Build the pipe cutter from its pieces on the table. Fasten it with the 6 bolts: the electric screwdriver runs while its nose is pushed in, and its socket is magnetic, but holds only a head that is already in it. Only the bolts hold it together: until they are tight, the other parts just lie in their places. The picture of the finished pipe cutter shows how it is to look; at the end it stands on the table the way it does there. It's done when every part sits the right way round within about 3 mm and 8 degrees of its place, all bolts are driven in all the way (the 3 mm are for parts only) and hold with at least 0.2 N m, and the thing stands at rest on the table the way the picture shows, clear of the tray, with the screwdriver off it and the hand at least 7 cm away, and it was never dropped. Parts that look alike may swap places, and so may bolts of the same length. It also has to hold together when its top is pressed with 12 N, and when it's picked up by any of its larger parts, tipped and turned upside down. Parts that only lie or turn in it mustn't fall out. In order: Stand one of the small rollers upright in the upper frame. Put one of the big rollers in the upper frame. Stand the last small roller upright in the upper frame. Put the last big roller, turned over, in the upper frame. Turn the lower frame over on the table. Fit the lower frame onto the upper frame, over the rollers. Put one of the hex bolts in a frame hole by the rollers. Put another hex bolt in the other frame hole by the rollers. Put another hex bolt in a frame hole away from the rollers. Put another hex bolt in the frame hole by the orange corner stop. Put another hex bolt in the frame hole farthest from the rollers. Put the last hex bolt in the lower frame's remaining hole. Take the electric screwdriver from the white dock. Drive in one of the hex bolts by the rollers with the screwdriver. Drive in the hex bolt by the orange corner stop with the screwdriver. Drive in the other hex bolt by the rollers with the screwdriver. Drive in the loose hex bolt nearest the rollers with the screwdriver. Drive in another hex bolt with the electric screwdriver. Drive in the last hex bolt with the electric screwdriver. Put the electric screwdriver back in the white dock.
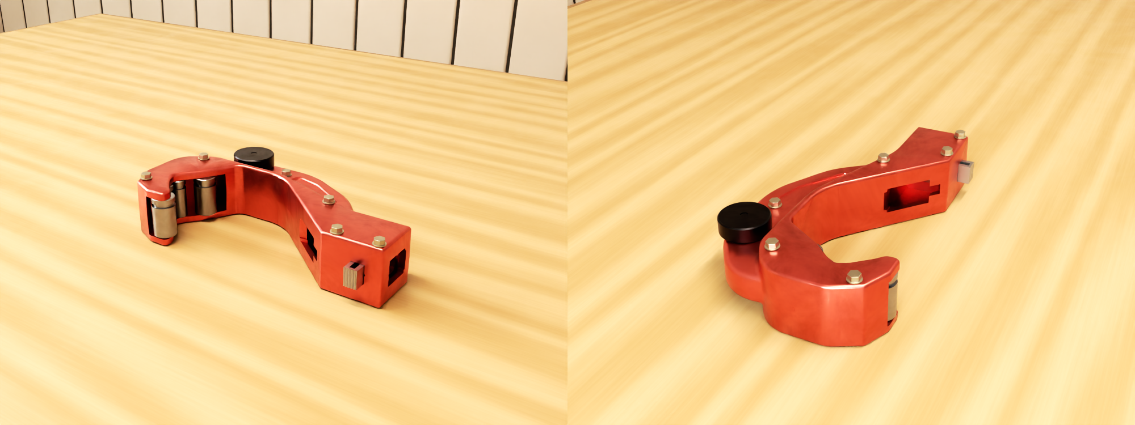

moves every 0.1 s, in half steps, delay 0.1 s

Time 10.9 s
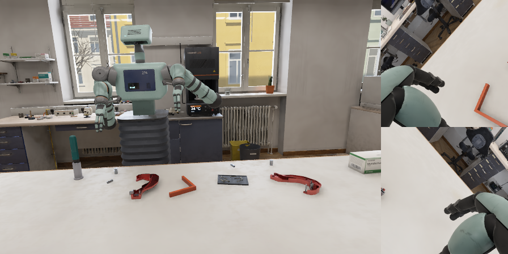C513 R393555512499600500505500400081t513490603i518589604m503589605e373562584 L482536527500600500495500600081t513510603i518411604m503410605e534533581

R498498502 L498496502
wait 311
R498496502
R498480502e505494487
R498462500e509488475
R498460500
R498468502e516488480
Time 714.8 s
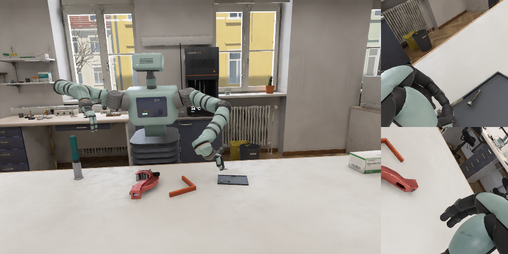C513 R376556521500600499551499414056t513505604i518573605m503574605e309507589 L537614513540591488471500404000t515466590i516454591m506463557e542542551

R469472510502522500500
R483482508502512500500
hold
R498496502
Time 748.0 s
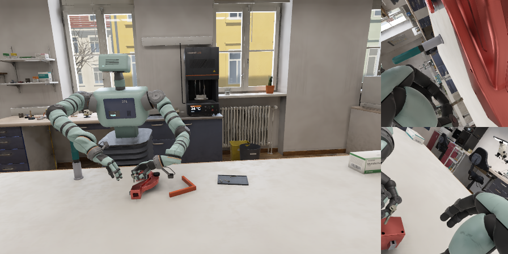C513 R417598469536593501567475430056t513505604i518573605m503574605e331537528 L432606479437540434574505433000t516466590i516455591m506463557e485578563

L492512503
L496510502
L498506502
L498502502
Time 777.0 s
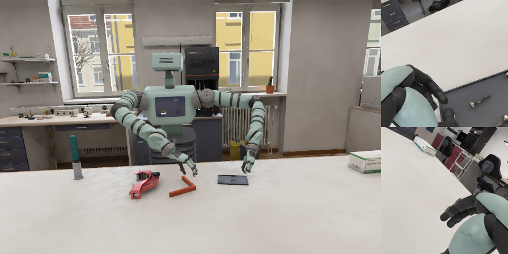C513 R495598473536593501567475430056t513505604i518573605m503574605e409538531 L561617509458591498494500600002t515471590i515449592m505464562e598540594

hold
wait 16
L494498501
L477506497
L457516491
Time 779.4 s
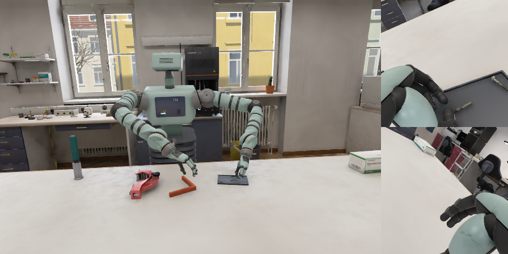C513 R495598473536593501567475430056t513505604i518573605m503574605e409538531 L552623507458591498494499600002t515471590i515449592m505464562e596548590

L498512504
L498506504
hold
L498500502
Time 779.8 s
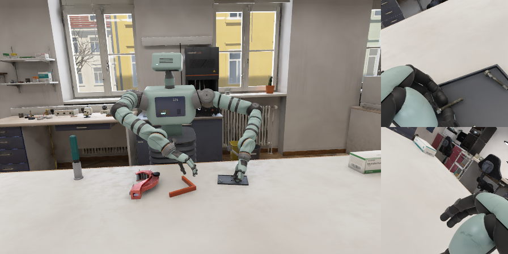C513 R495598473536593501567475430056t513505604i518573605m503574605e409538531 L550627506458591498494500600002t515471590i515449591m505464562e595551589

Lt500499501i500502500
Lt500498500
Lt500496499i500504499m500500498
Lt501494497i501505497m501500497
hold
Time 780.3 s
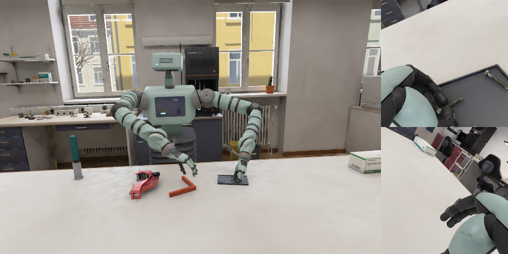C513 R495598473536593501567475430056t513505604i518573605m503574605e409538531 L550627506458591498494500600000t515469589i516452591m505464561e595551589

Lt500496499m500500497
Lt500498500i500502500m500500497
hold
Lt500497499i500503499m500500497
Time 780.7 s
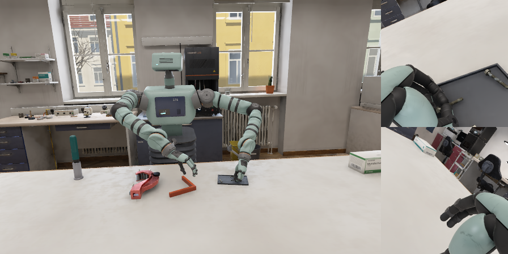C513 R495598473536593501567475430056t513505604i518573605m503574605e409538531 L550627506458591498494500600000t516466589i516454590m505464558e595551589

Lt500496499
Li501504499m500500497
hold
Lm500499498
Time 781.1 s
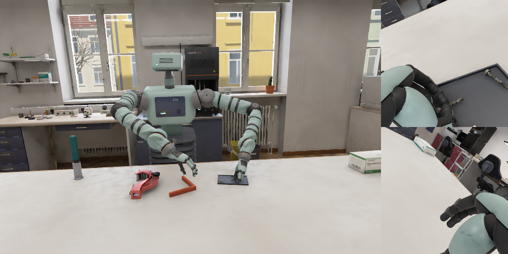C513 R495598473536593501567475430056t513505604i518573605m503574605e409538531 L550627506458591498494500600000t515466589i516454590m505464555e595551589

Lt500496498
Lm500499499
Lt500495498
L496496502t500496499
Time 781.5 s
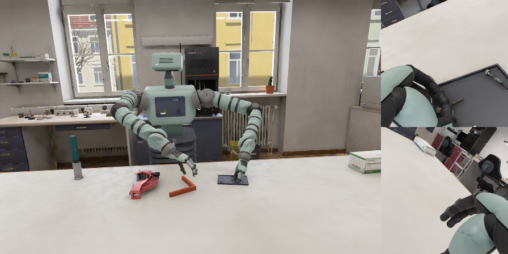C513 R495598473536593501567475430056t513505604i518573605m503574605e409538531 L551627506458591498494500600000t515466589i516454591m505463553e595551589

L496492502t500497499i500503499
L496486502t500498499i500502499
L498480502m500500501
L498478502
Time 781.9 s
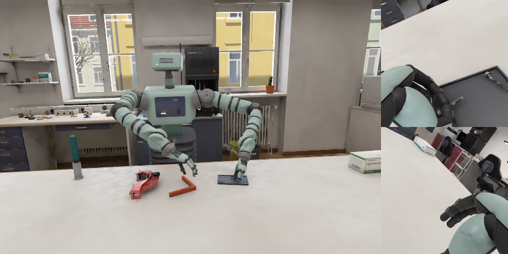C513 R495598473536593501567475430056t513505604i518573605m503574605e409538531 L550625507458591498494500600000t515466590i516454591m505462553e595551589

L498478502t500499499i500501499m500500502
L498484500
Lm500501502
hold
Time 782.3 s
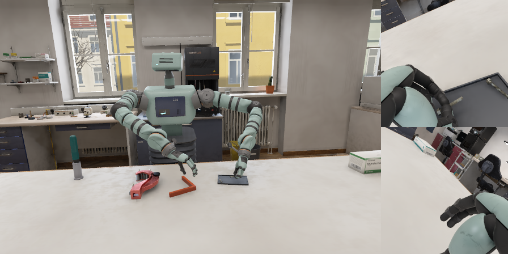C513 R495598473536593501567475430056t513505604i518573605m503574605e409538531 L551622506458591498494500600000t515466590i516454591m505462555e596548590

hold
Lm500500501
hold
Li500501500
Lm500500501
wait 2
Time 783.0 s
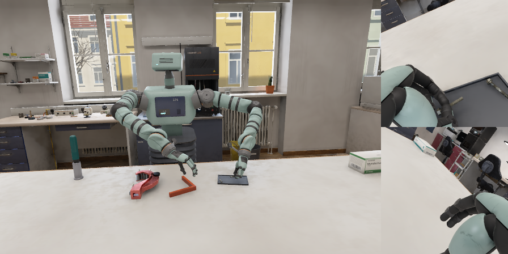C513 R495598473536593501567475430056t513505604i518573605m503574605e409538531 L551622506458591498494500600000t515466589i516454591m505463557e596548589

hold
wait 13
Li500502499
hold
hold
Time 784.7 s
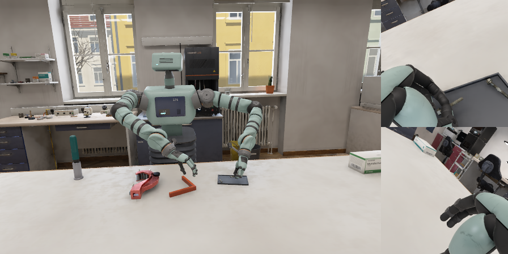C513 R495598473536593501567475430056t513505604i518573605m503574605e409538531 L551622506458591498494500600000t515466589i516454591m505463557e596548589

hold
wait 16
Lt501499500
L498492502
R494496505500498500500 L498476502
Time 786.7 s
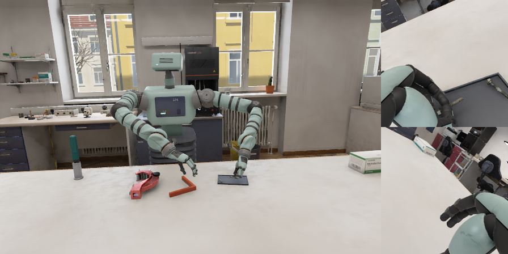C513 R495598473536593501567475430056t513505604i518573605m503574605e409538531 L551622506458591498494500600000t515466590i516454591m505463557e596548589

R491498505500494502500 L498456502
R487500508498490502500 L494440503
R483498510498490502500 L489432505
R483500510498490504500 L480446504499506494500
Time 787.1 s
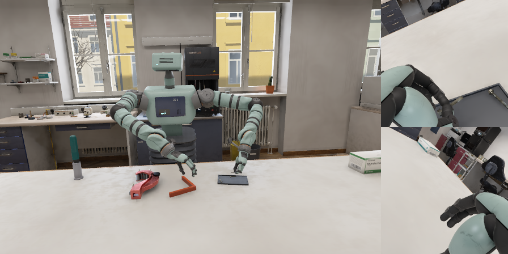C513 R494599473534594502570476433056t513505604i518573605m503574605e407540531 L550614506458591498494500600000t516466590i516454591m505463557e597543590

R483500508498488504500 L472464501499512488500
R483500506500488502500 L468478500498516484500
R483498506500490502500 L466486500498520484500
R483500508498490504500 L464492500498520484500
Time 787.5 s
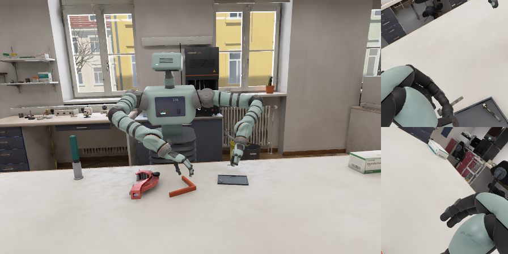C513 R490599475532595504576477440056t513505604i518573605m503574605e404543532 L546606506465594500502501600000t516466590i516454591m505463557e597539589

R483498508498488504500 L462494502498520482500
R483496508498488504500 L460494501498520482500
R481498510498490504500 L460494499498520484500
R483498510500490504500 L458494499498520484500
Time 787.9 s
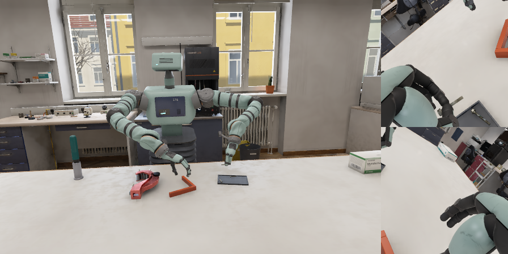C513 R486600476528596506582479447056t513505604i518573605m503574605e402545532 L538605506478598503517501599000t516466590i516454591m505463557e595541584

R483498510500488504500 L456494501496518482500
R483498510498488502500 L458494501494518483500
R483498510498488502500 L460496501494520485500
R485498508498490504500 L458494503492520485500
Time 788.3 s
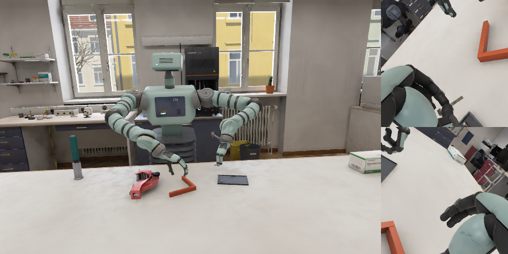C513 R483600477525597507587481454056t513505604i518573605m503574605e399546533 L530605506491600502531501595000t516466590i516454591m505463557e592543578

R485500508498490504500 L458494503492520485500
R485500510498488504500 L458496503494520485500
R485498508498488502500 L460496501494520483500
R485498508498490502500 L460494501492520485500
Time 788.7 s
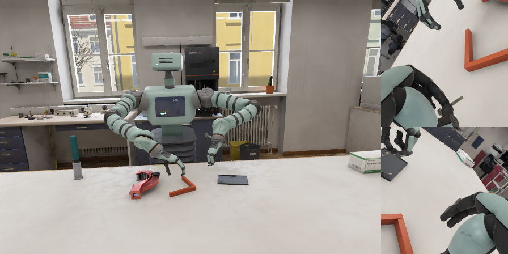C513 R480601479521597508591483462056t513505604i518573605m503574605e398547533 L522605505503600498546501589000t516466590i516454591m505463557e588546572

R483500508498490504500 L460494503490518487500e479504472
R483500508498488504500 L460494503488518487500
R485498508498488502500 L458496503488520485500t499499499
R485498508498490502500 L458496505488520485500
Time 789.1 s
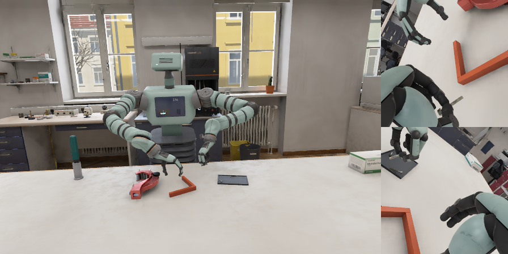C513 R476601480518598509594485470056t513505604i518573605m503574605e397548533 L513604505513599489558501581000t516466590i516454591m505463557e583547566

R485498506498490504500 L458496505488520487500t499499500
R483498508498488504500 L458494503488520487500t500499500
R483496508498488502500 L460492503488520487500
R483498508498490502500 L462494504489518489500
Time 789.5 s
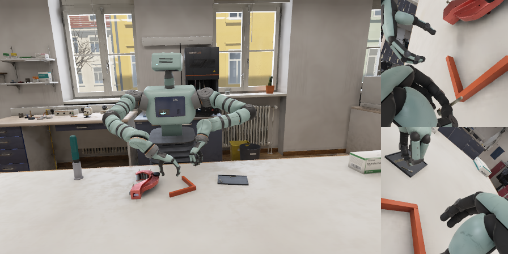C513 R473602481515598509597487478056t513505604i518573605m503574605e396548534 L505604505521595478570501571000t515466590i516454591m505463557e578550561

R483498508498490504500 L464496504487520489500
R485500508496488504500 L464496504487520489500
R485500508496488502500 L460494505485520490500
R485500508498488502500 L460496503485520492500
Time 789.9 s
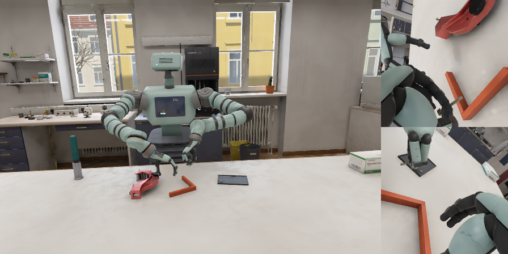C513 R469602482512599508598489486056t513505604i518573605m503574605e395548534 L497603505525591466580501560000t515466590i516454591m505463557e573552557

R485500508498488504500 L464496502485518492500
R485500508498490504500 L464498502485520492500
R485498508498490502500 L464498504485520492500
R485498510496488502500e500494500 L464496506485520492500
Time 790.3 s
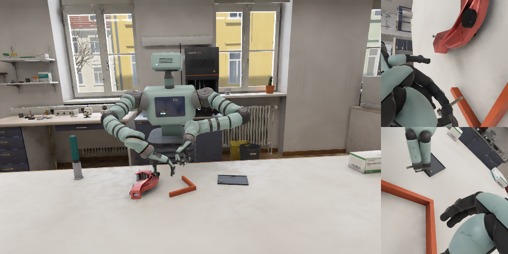C513 R466603483509599508600492495056t513505604i518573605m503574605e394549534 L488603504525584452588501547000t515466590i516454591m505463557e568554555

R485500510496488502500 L464494504483520494500
R485500510496490502500 L464494502483518494500
R487500510498490502500 L464496504483520496500
R487498508498488502500 L464496504483520496500
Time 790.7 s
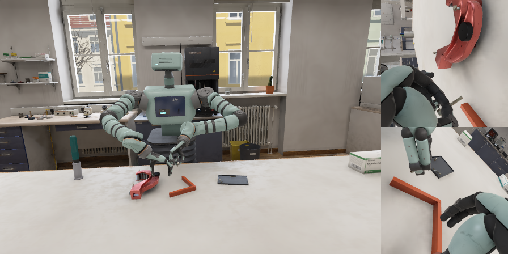C513 R463604485507600506600493504056t513505604i518573605m503574605e392548535 L481602504521576439594500534000t515466590i516454591m505463557e564557553

R485498508496488502500 L462496504483520496500
R483498510496490502500 L464496504483520496500
R483500510496490502500 L466498504483520496500e483502490
R483500508498488502500 L464498504482520498500
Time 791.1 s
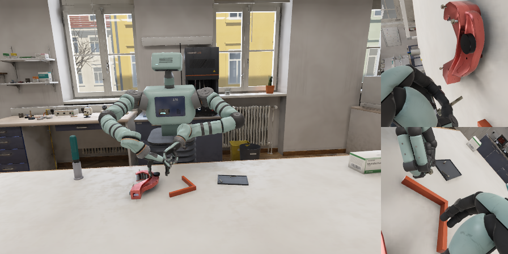C513 R460604486505600504599495512056t513505604i518573605m503574605e390548535 L472602504513567427598501519000t515466590i516454591m505463557e560559551

R485500508498488502500 L462498504482520498500
R485500508496490502500 L464498502484520500500
R483500508496490502500 L466498502484520500500
R483500510496488502500 L466496502482518502500
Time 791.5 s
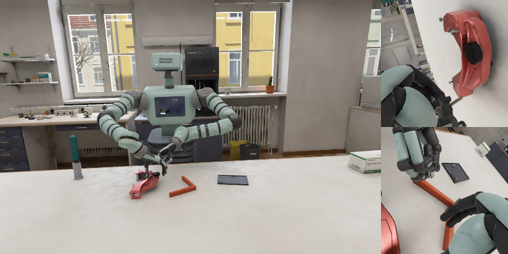C513 R456605487503600502598497521056t513505604i518573605m503574605e389548535 L464602504503557418600500504000t515466590i516454591m505463557e556560550

R485500510498488504500 L464494502482518502500
R489502507498490502500 L464496502482520502500
R493504505498492502500 L466498502482520502500
R494508505 L470504503486518502500
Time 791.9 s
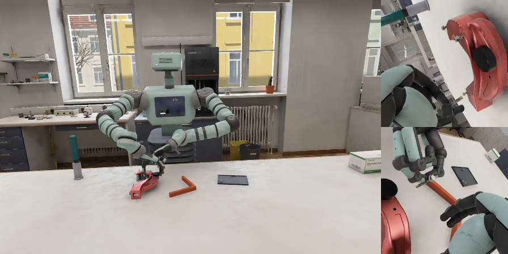C513 R452606488501600500596499529056t513505604i518573605m503574605e388549536 L456601504490545411599501489000t515465590i516454591m505463557e553563549

R498512504 L476510503488514499500
R500510504 L486516502492508501500
R500506504 L496516502496504500500
L500510502
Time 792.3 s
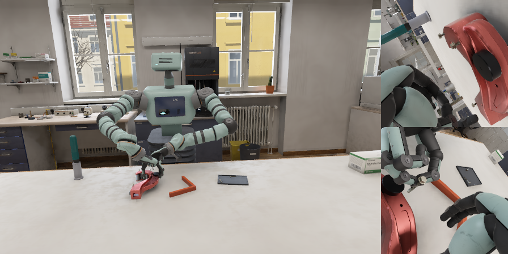C513 R452608489500600500595500531056t513505604i518573605m503574605e388550536 L450603504481537409598500479000t515465590i516454591m505463557e550567550

R500498502
hold
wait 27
L502498502
L504502500
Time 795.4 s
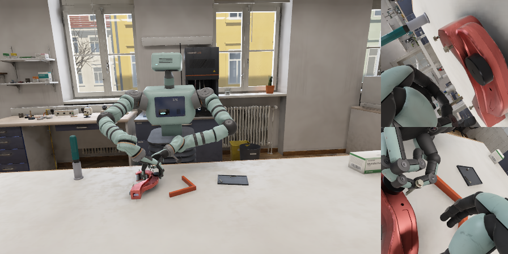C513 R452609489500600500595500531056t513505604i518573605m503574605e388550536 L450605504480537409598500478000t515465590i516454591m505463557e550568551

L508508497e502498500
L512512497
L510512497
L506514499
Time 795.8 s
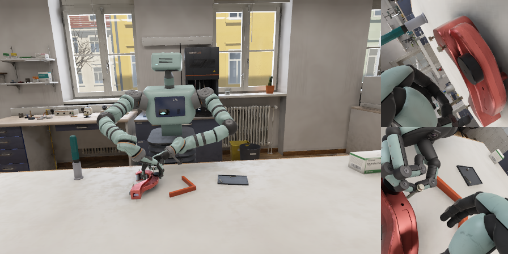C513 R452609489500600500595500531056t513505604i518573605m503574605e388550536 L451607503480537409598500478000t515465590i516454591m505463557e551568551

L502514502
L500512504
L499510506
L498506504
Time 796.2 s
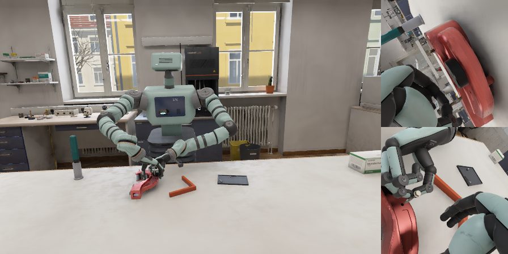C513 R452609489500600500595500531056t513505604i518573605m503574605e388550536 L452611503480537409598500478000t515465590i516454591m505463557e551571553

L498504500
L500500500
hold
hold
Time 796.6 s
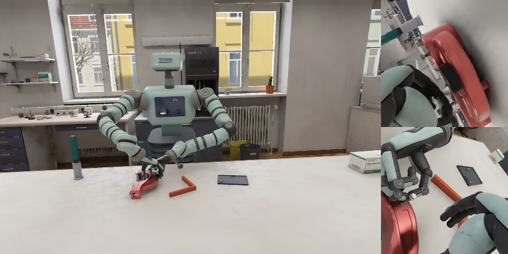C513 R452609489500600500595500531056t513505604i518573605m503574605e388550536 L452612503480537409598500478000t515465590i516454591m505463557e550572554

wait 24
L502498500
L502500502
L502502502
L502502502
hold
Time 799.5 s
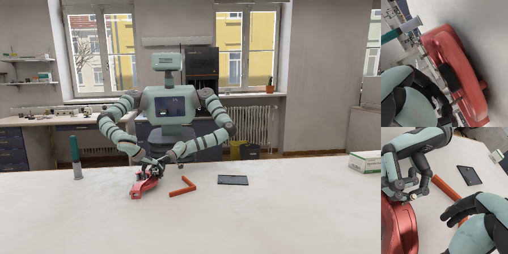C513 R452609489500600500595500531056t513505604i518573605m503574605e388550536 L452613502480537409598500478000t515465590i516454591m505463557e550572554

L500500504
hold
L502500502
hold
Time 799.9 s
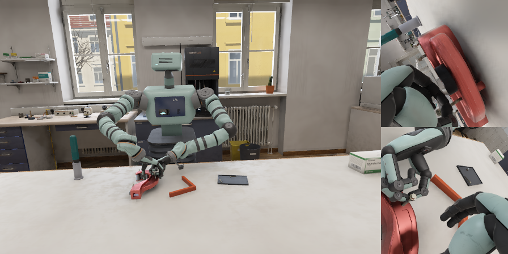C513 R452609489500600500595500531056t513505604i518573605m503574605e388550536 L452613503480537409598500478000t515465590i516454591m505463557e551573554

hold
hold
hold
hold
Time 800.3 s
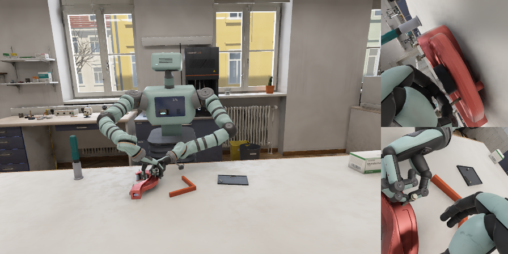C513 R452609489500600500595500531056t513505604i518573605m503574605e388550536 L452614503480537409598500478000t515466590i516454591m505463557e551573554

hold
hold
hold
hold
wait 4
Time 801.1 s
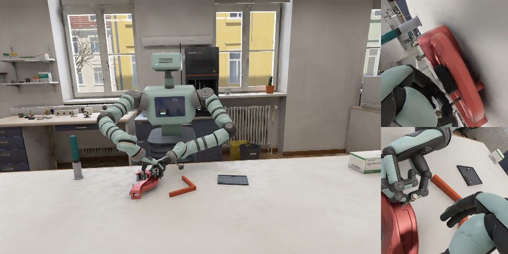C513 R452609489500600500595500531056t513505604i518573605m503574605e388550536 L452614503480537409598500478000t515466590i516454591m505463557e551573554

hold
hold
hold
L500496502
L500494504
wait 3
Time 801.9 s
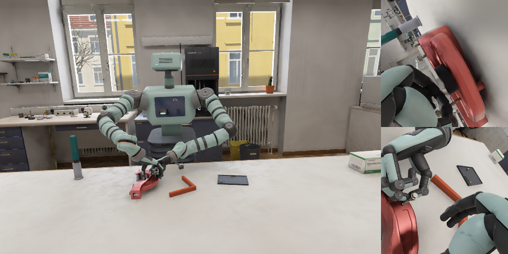C513 R452609489500600500595500531056t513505604i518573605m503574605e388550536 L453613503480537409598500478000t515466590i516454591m505463557e551573554

L498498502
L500500504
hold
L500500502
L500502502
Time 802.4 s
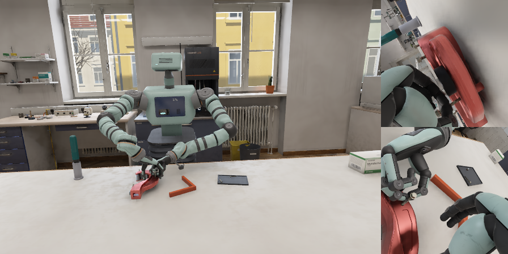C513 R452609489500600500595500531056t513505604i518573605m503574605e388550536 L453614503480537409598500478000t515466590i516454591m505463557e551573555

L500500502
hold
hold
hold
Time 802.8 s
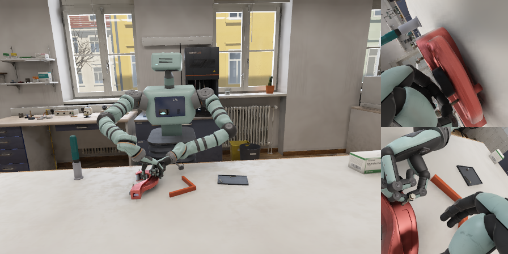C513 R452609489500600500595500531056t513505604i518573605m503574605e388550536 L452615503480537409598500478000t515466590i516454591m505463557e551574555

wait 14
L500498502
hold
L500500502
hold
hold
hold
Li500501500
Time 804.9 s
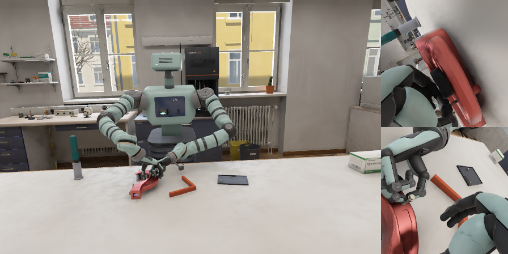C513 R452609489500600500595500531056t513505604i518573605m503574605e388550536 L452615503480537409598500478000t515466590i516454591m505463557e551574555

Lt500501500i500499500
Lt500502500i500498500
Lt500503500i500497500
Lt500506500i499494500m500500502
